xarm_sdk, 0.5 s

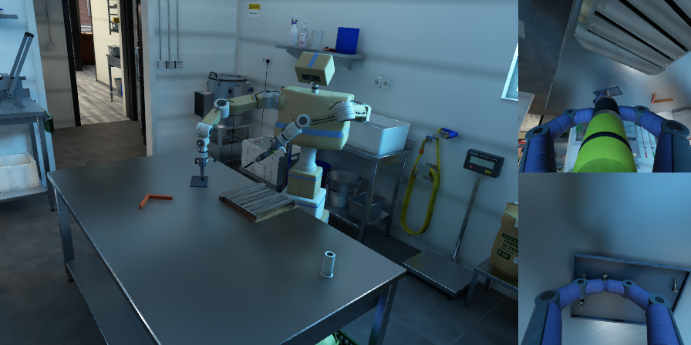R 397 -520 2, -1 1 -100, 85 52 0, 0, tips 0 -7 130, 0 7 130. L 394 -160 213, 3 -67 -75, 100 7 -1, 23, tips 0 22 130, 0 -18 130. Base. Camera 2215 508 894, -87 -32 -37, -37 92 7
right.set_servo_cartesian([396.8, -520.2, 2.0, 180.0, -0.7, 121.6])
right.set_gripper_position(0)
right.move_thumb(0.0, -7.2, 129.8)
right.move_index(0.0, 6.5, 130.5)
left.set_servo_cartesian([393.6, -160.0, 213.3, -178.9, 41.8, 94.6])
left.set_gripper_position(158)
left.move_thumb(0.0, 21.7, 130.1)
left.move_index(0.0, -18.3, 129.6)
base.move(0.0, 0.0, 0.0)

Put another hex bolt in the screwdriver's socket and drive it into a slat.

right.set_servo_cartesian([395.4, -520.5, 22.4, 180.0, -0.7, 121.6])
right.move_thumb(0.0, -4.2, 127.9)
right.move_index(0.0, 2.0, 128.1)
left.set_servo_cartesian([393.5, -159.9, 214.1, -179.0, 41.7, 94.6])
left.set_gripper_position(56)
left.move_thumb(0.0, 1.8, 117.3)
left.move_index(0.0, 9.8, 109.5)
